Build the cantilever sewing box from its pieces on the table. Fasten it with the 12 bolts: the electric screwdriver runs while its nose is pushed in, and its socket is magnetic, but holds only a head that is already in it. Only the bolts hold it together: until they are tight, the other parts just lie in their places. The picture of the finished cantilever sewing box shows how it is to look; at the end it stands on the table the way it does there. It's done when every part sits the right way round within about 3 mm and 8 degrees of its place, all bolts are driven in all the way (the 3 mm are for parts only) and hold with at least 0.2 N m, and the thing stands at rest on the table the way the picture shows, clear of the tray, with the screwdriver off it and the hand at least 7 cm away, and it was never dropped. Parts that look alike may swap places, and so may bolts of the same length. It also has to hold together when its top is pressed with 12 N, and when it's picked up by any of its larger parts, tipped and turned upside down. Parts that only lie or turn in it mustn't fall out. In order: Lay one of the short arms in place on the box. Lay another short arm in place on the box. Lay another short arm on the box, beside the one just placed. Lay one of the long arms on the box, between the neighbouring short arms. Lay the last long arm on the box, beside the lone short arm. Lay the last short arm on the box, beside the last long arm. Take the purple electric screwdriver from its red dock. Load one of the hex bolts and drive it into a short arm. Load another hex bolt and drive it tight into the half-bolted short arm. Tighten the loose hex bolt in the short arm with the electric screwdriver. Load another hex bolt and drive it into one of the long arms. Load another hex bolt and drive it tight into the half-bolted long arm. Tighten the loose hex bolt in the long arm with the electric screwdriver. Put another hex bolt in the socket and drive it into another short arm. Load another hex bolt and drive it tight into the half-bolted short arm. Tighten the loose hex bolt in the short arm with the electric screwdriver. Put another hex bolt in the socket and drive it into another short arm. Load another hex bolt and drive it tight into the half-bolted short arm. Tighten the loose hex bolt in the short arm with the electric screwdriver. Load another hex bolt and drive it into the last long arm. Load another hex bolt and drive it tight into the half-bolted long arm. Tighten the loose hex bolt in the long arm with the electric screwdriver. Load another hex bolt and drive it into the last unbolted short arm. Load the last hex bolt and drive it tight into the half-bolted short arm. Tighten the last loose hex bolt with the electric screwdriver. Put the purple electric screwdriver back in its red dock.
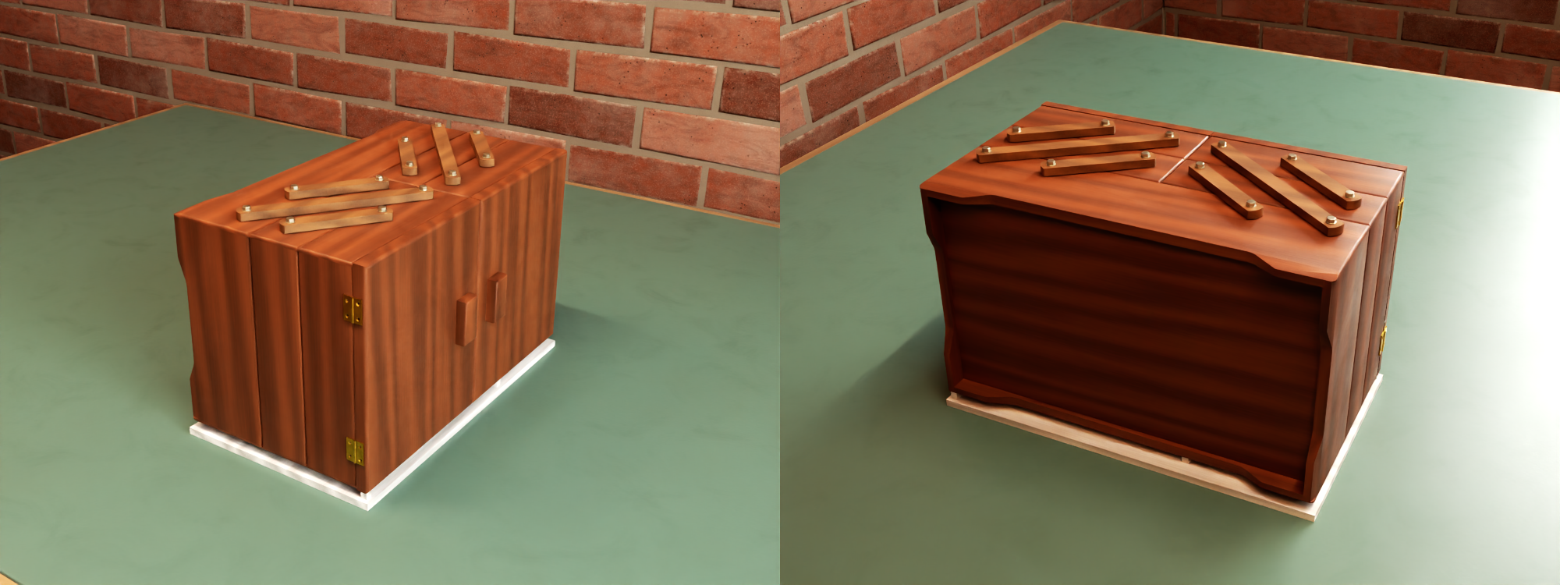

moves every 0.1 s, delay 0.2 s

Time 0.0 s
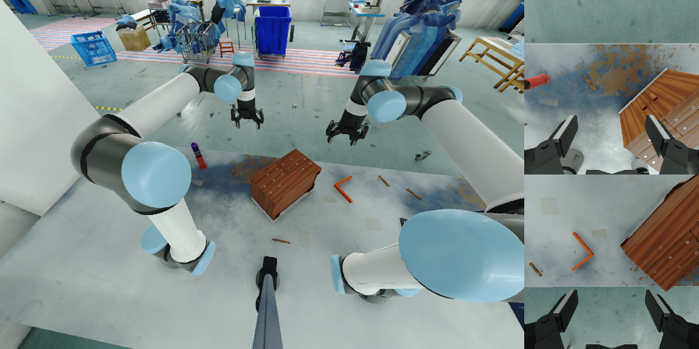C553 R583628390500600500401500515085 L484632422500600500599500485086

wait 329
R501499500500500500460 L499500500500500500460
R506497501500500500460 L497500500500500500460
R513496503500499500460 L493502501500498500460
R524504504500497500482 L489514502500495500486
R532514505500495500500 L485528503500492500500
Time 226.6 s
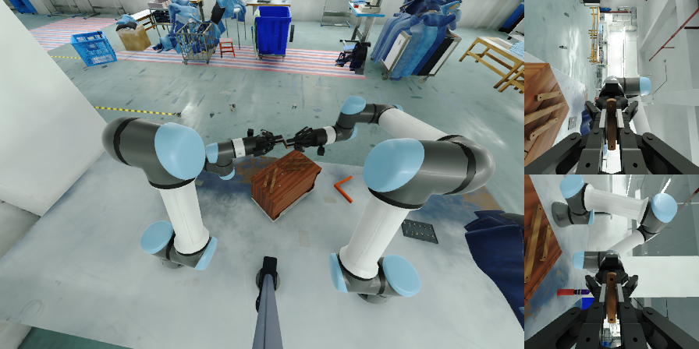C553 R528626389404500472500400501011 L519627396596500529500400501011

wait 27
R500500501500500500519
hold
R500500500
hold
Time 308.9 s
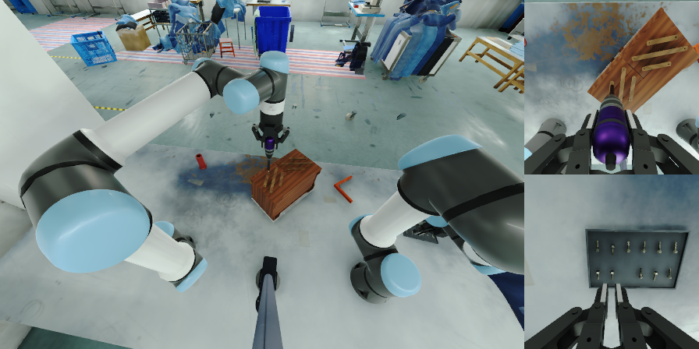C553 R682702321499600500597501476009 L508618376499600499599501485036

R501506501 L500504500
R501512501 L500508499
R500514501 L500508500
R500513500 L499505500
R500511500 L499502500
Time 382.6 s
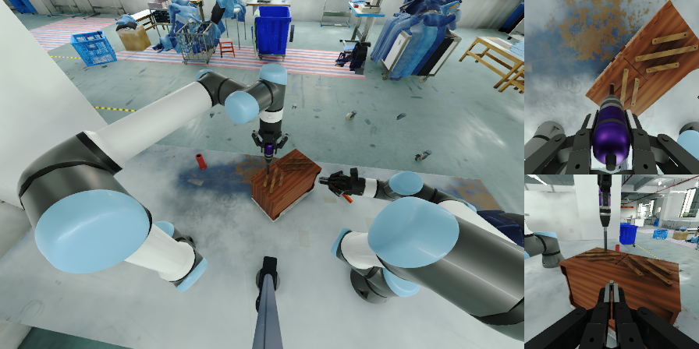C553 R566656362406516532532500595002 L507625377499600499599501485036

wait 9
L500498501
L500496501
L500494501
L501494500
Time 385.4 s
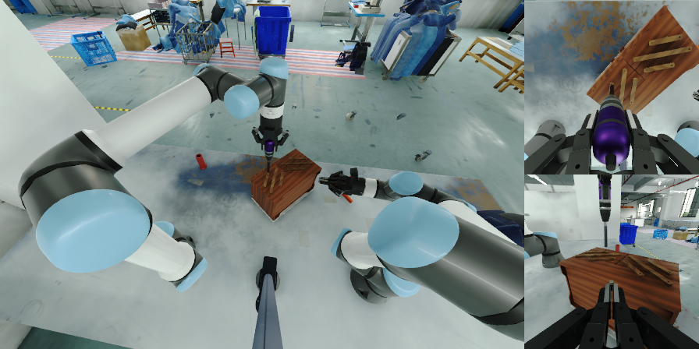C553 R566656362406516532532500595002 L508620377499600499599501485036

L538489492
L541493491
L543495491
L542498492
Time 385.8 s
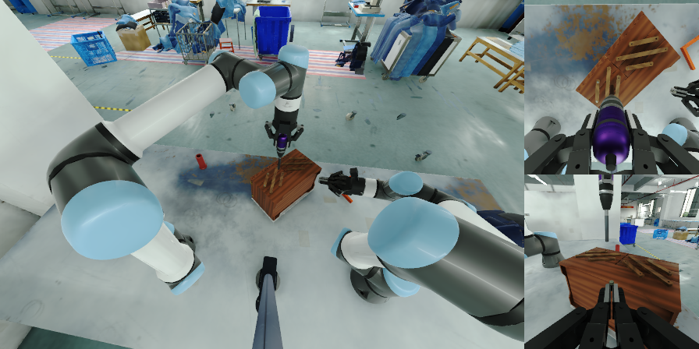C553 R566656362406516532532500595002 L521613374499600499599501485036

L540500493
L541501493
L539500492
L538499493
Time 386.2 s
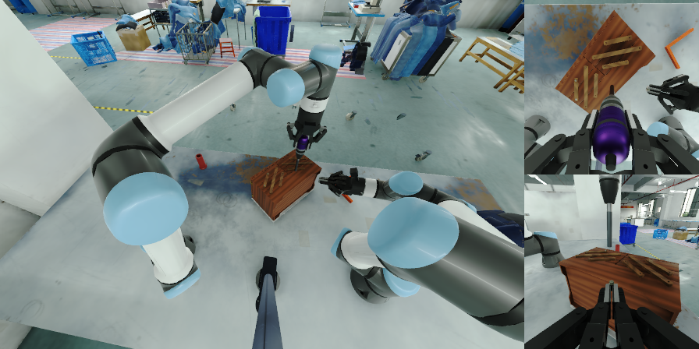C553 R566656362406516532532500595002 L539612370498600499599501485036

L536498495
L530499496
L524500496
L517500497
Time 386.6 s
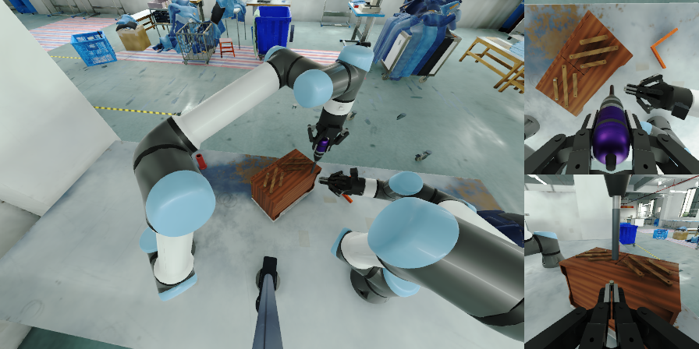C553 R566656362406516532532500595002 L556612367499600499599501485036

L512500498
L506499499
L502500500
hold
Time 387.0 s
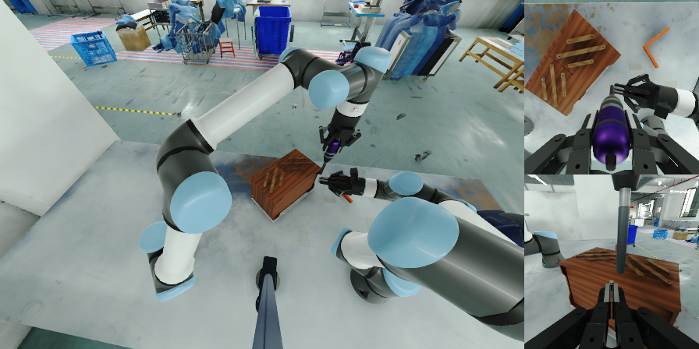C553 R566656362406516532532500595002 L564612366499600499599501485036

hold
hold
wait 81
L499500499500501500500
L497502496500504500500
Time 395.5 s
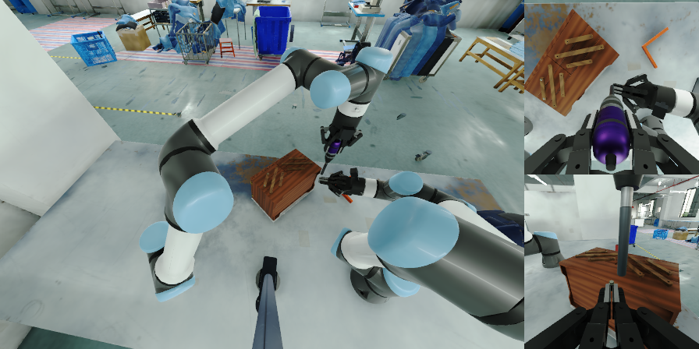C553 R566656362406516532532500595002 L565613366499600499599501485036

L496503494500507500500
L497503495500507500500
L498503496500506500500
L499501498
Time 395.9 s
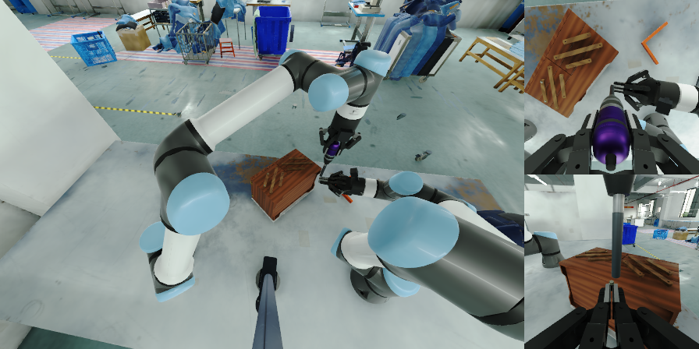C553 R566656362406515532532500595002 L563614364499600499598501478036

hold
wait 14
L500500500
L501501500
L501502499
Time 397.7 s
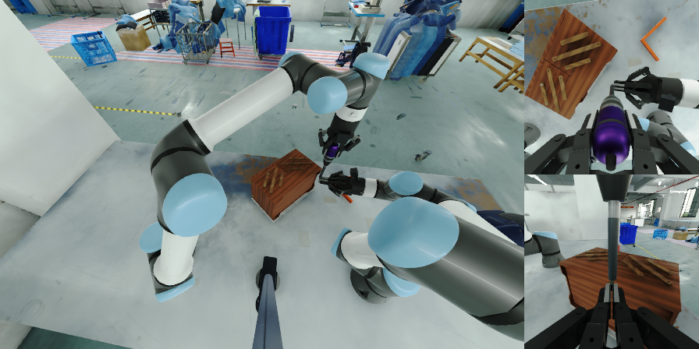C553 R566656362406516532532500595002 L563615364499600499597501474036

hold
L500501499
L500501500
L500502500
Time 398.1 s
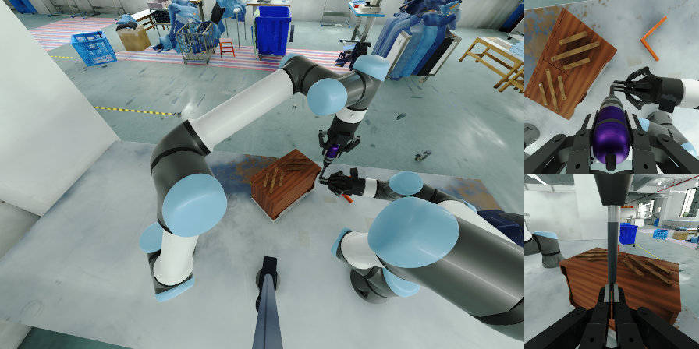C553 R566656362406516532532500595002 L563616363499600499597501474036

hold
L500500500
hold
hold
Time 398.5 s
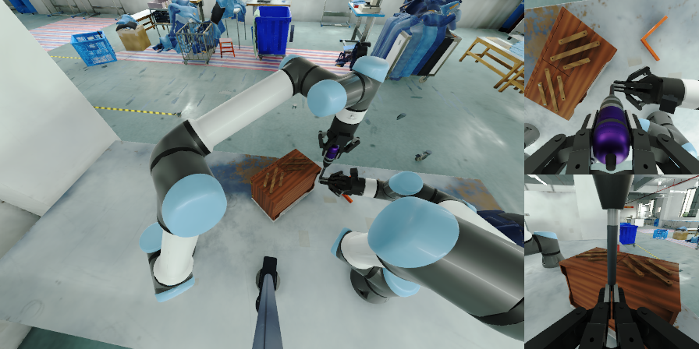C553 R566656362406516532532500595002 L563616363499600499597501474036

hold
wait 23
R500500500500500500506
hold
hold
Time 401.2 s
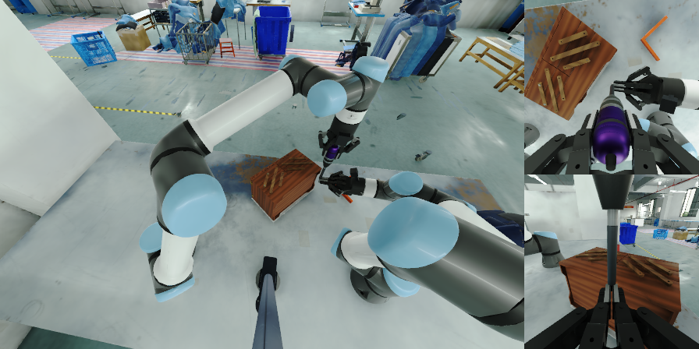C553 R566656362406516532532500595002 L563617363499600499597501474036

hold
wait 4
R501500500
R509499497 L495496501
R518498494500500500503 L489493503
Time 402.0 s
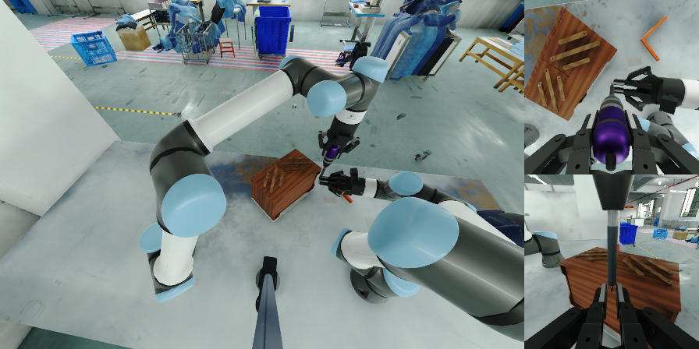C553 R566656362406516532532500595012 L563617363499600499597501474036

R525499492496499498503 L481494508500499500500
R531502491492499495497 L473498514500498500500
R534506491488499493500 L467500516500497500500
R534510491486499491500 L465500517500497500500
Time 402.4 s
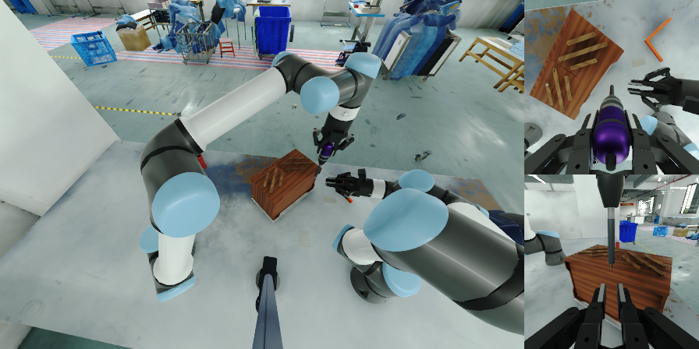C553 R573655360407517531532502595015 L559615365499600499597501475036

R535512491485500490500 L463500517
R536513491486502490500 L462500518500498501500
R535514492486504490500 L462500518501497501500
R535515492486504489500 L462500519501497500500
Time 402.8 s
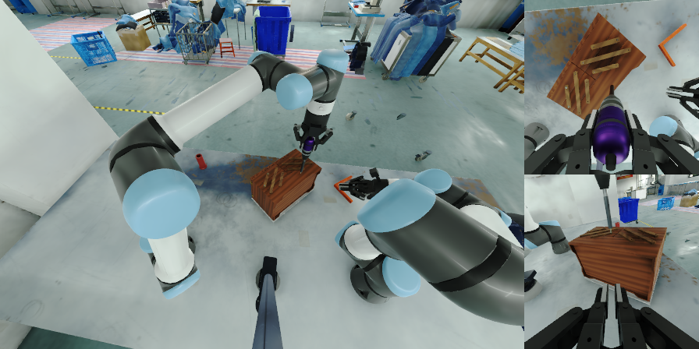C553 R590660356410535526534518592009 L542616373500600499598500479036

R534515491486505489500 L466501517500498500500
R534515490486506489500 L470502515500498501500
R535515492487507489500 L475502513500498501500
R536515493488507489500 L480500511501498501500
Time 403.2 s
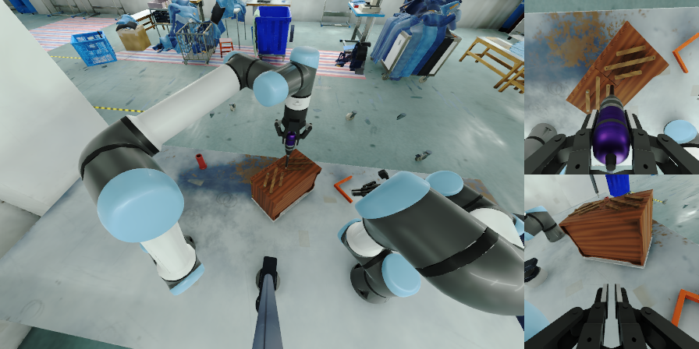C553 R605666352419553524544530585009 L526617381500600499598500482036

R535515493488508489500 L486502508
R535515492488509490500 L492503505500499500500
R535515491488510490500 L496503502
R535514491489510489500
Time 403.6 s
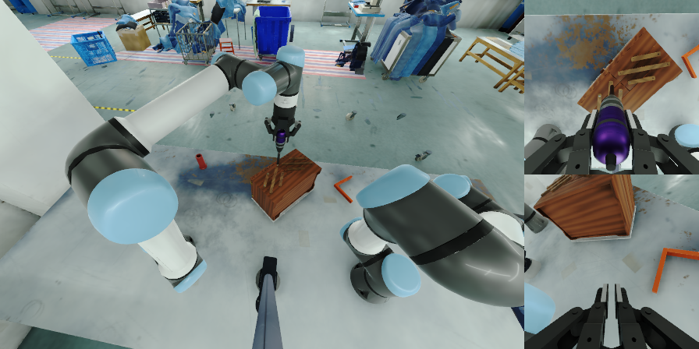C553 R620672349430568522558537573009 L518618385499600499599501485036

R535514490489510489500
R535514490489511490500
R535513490490511490500
R536513489490512490500
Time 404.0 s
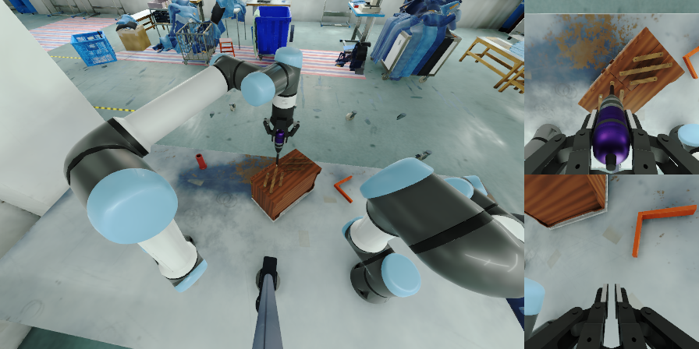C553 R635678344443580519573538557009 L518619386499600499599501485036

R535514488491512490500
R535515488491512490500
R535515490491513490500
R537514492491513490500
